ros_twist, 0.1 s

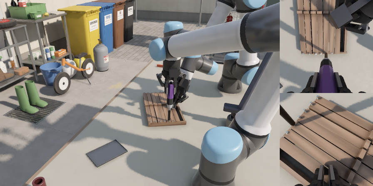R 323 -18 813, 22 38 -90, 87 -50 0, 9. L 311 109 964, -1 0 -100, -90 -44 1, 27. Camera 72 1046 1454, 34 -82 -47, -93 -38 -2

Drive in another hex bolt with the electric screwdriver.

right_twist: {linear: {x: 0.000, y: 0.000, z: 0.000}, angular: {x: 0.00, y: 0.00, z: 0.00}}
right_gripper: {position: 0.010}
left_twist: {linear: {x: 0.000, y: 0.000, z: 0.000}, angular: {x: 0.00, y: 0.00, z: 0.00}}
left_gripper: {position: 0.017}
